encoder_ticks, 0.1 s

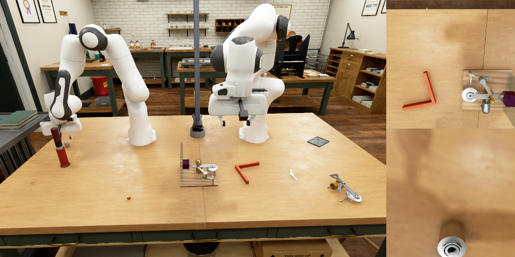R joints -61 16 -18 148 16 17 -109, 123 -792 66, 0 0 -100, 26 -97 0, 48. L joints 21 3 4 113 0 64 26, 572 115 344, 0 0 -100, 0 -100 0, 80. Camera 1300 -54 674, -90 2 -43, 2 100 -1
1355,2230,1847,3733,2232,2245,811,48,2290,2081,2097,3335,2045,2776,2340,80

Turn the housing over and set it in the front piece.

1346,2244,1857,3728,2244,2236,802,48,2290,2081,2097,3334,2045,2776,2341,80
